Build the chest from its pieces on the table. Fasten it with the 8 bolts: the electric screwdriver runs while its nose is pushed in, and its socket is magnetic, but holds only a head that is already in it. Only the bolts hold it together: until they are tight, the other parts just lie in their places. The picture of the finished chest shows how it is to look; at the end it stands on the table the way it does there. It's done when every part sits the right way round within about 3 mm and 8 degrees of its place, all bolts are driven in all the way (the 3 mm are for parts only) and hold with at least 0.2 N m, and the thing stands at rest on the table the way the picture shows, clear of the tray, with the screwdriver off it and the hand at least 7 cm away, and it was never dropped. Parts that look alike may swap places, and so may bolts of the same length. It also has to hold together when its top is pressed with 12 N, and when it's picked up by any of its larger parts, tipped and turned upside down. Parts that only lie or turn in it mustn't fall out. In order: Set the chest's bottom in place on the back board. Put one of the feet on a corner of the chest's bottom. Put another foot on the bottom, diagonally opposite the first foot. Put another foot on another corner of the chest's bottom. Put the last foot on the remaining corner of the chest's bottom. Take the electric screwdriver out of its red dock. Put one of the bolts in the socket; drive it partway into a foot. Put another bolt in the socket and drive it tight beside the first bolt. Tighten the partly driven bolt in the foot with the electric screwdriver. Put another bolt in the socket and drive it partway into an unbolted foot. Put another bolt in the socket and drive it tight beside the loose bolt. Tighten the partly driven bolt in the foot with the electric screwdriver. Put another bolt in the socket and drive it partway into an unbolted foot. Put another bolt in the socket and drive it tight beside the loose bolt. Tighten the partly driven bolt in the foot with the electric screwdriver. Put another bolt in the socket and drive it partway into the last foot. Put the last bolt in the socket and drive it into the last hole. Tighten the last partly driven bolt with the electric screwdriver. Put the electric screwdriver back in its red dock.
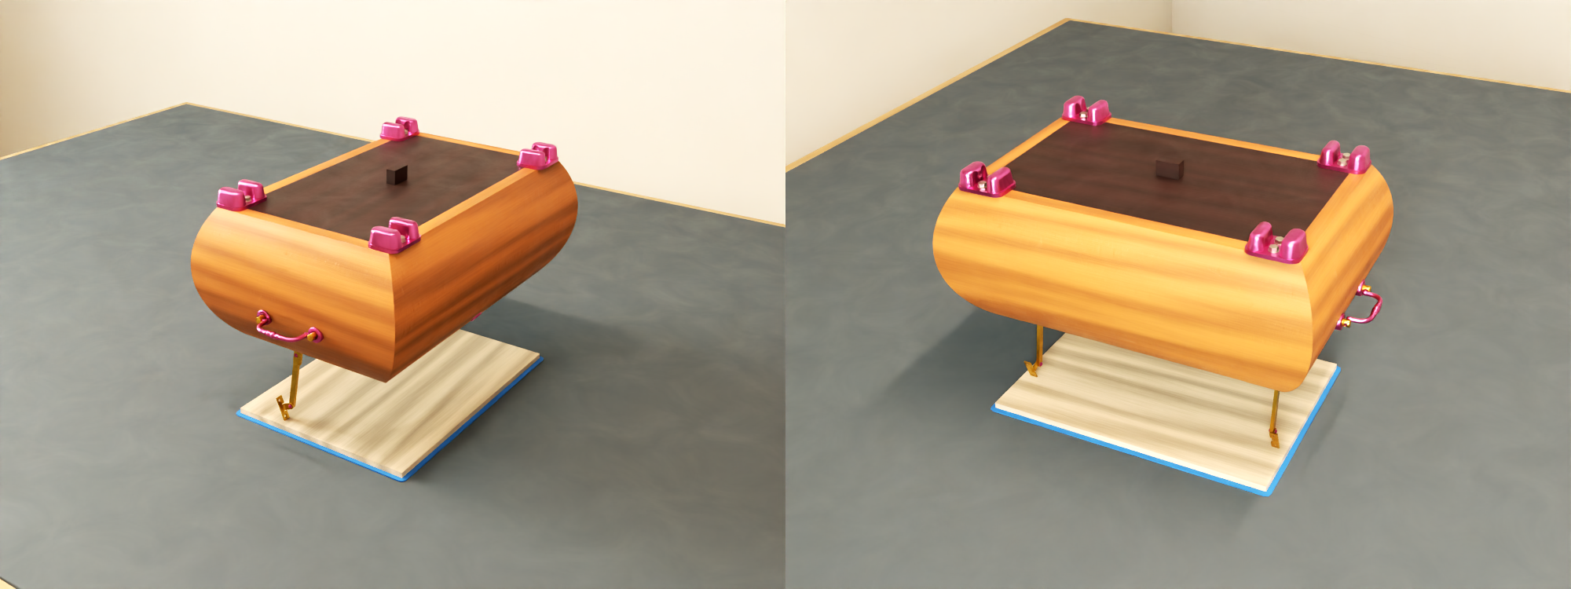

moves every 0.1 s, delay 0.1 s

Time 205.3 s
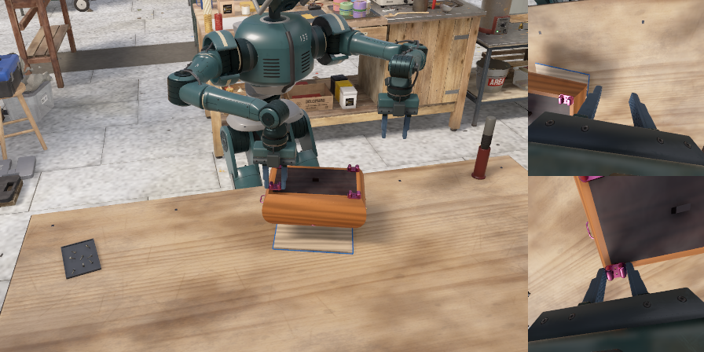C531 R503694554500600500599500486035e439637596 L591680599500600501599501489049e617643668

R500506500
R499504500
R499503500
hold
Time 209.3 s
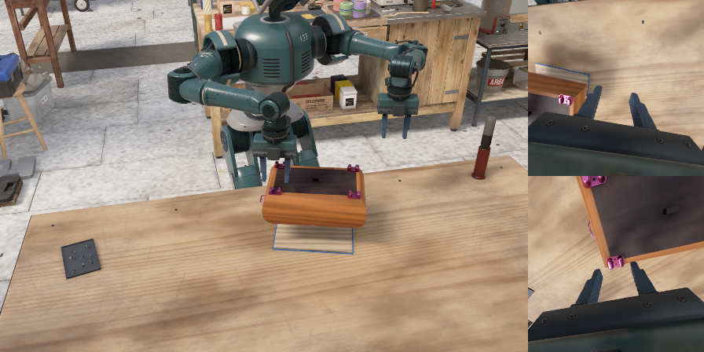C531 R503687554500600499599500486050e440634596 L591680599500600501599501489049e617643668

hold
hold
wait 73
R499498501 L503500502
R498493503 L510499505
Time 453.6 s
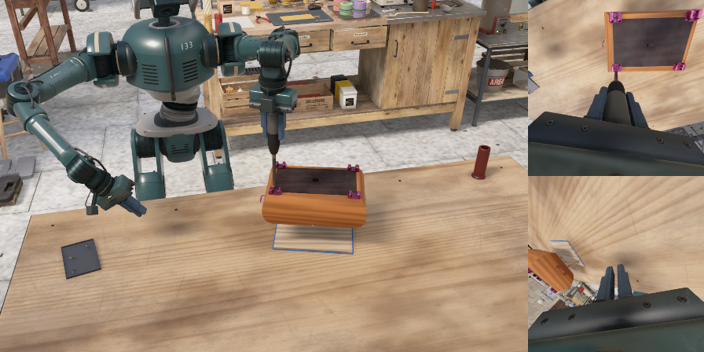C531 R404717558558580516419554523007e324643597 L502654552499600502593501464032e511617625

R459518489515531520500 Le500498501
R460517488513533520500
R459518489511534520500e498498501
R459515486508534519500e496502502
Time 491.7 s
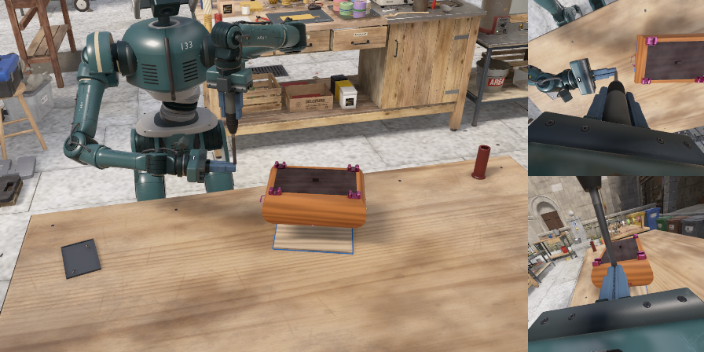C531 R475687571600509501501501400002e354688606 L474647571500600501593501464032e516612630

hold
R498500499
R493500499
R485500499
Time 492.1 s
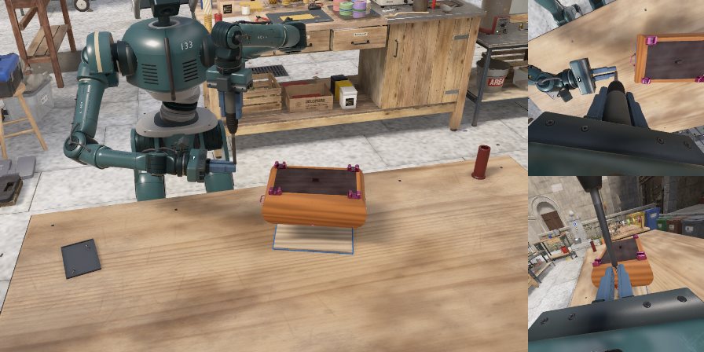C531 R474687571600509501501501400008e354688606 L474647571499600501593501464032e516612630

R474505496495501504500 L503496499
R465513491489501509500 L506493496
R459519486483501514500 L516495490
R456523483480500517500 L527502483
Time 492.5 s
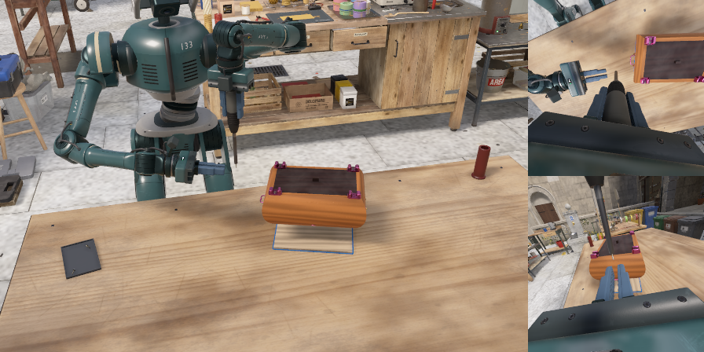C531 R464689569599515499500494400008e345686606 L475646570499600501593501464032e516612630

R455524482479499519500 L536508478
R454523482479498520500 L540511476
R454523481479497520500 L538510477
R454523481480495521500e477478499 L534510479e493503494
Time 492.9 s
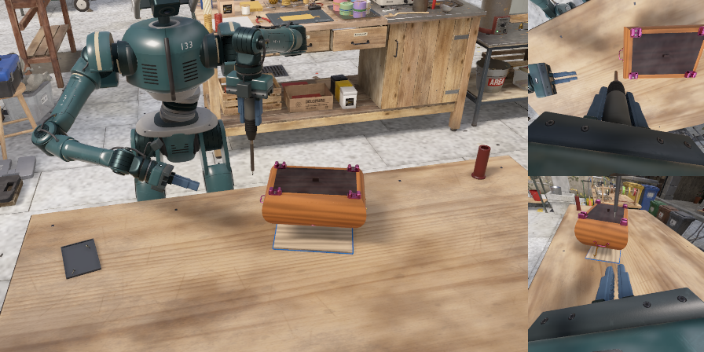C531 R445698561592539492506465407008e331677605 L489649562499600501593502464032e516615629

R454523482481494521500 L525508484
R453521481482493521500 L516505490
R453522482483492522500 L508503496
R453522482484491522500 L504501498
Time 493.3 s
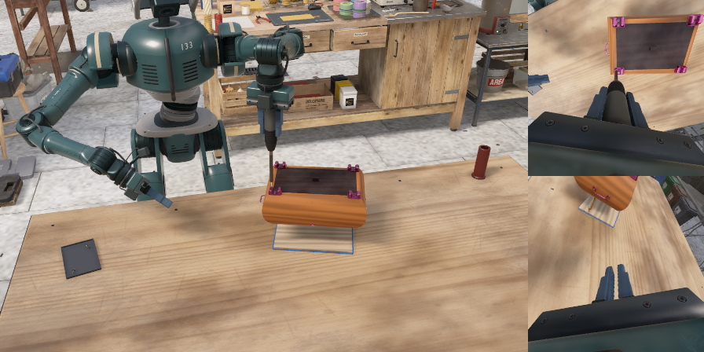C531 R426708553578561484527445421008e322670605 L500653555499600501593501464032e514617627

R453523482485490523500 L503500499
R452521481486489523500 L502500500
R451521483487488523500
R451521484488488523500 L500499500
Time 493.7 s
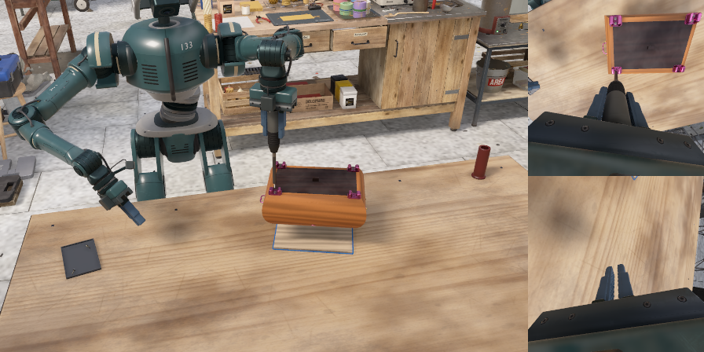C531 R406717545557579478557443441008e318664606 L502654555499600501593501464032e514617627

R451522484490487524500
R452521482491486524500
R453520481493486524500
R454519482494485524500
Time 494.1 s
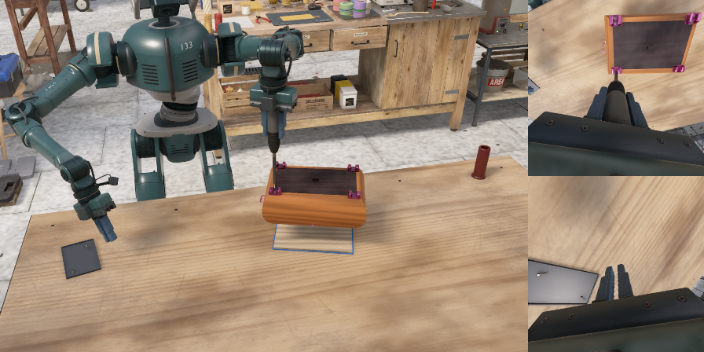C531 R385726538533591473583459463008e316661606 L502654555499600501593501464032e514617627

R455518484495486523500
R457517486497487521500
R467513489498490517500
R479508493499493511500
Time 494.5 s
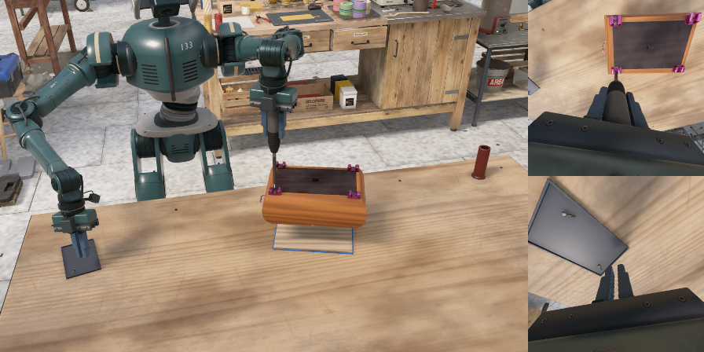C531 R367734531507595471598487484008e318660604 L502654555499600501593501464032e514617627

R489504496500496506500
R494502497500499503500
R497502499500500502500
hold
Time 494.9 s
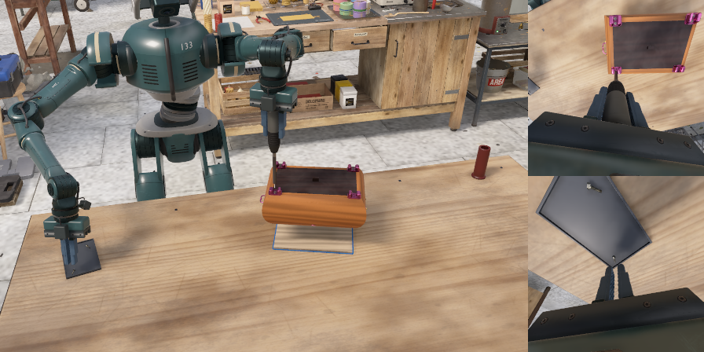C531 R360736529499596471600499491008e319660603 L502654555499600501593501464032e514617627

hold
R500500500
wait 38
L500500501
L501502502
L501504502
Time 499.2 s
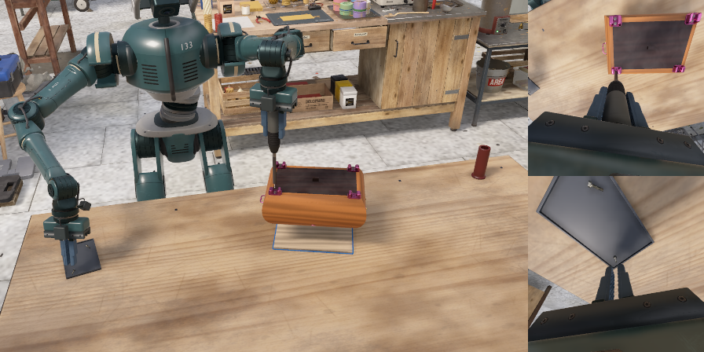C531 R360737529498596471600500491008e320660603 L502654555499600501593501464032e514617627

L501505502
L500504501
L500502500
L500501500
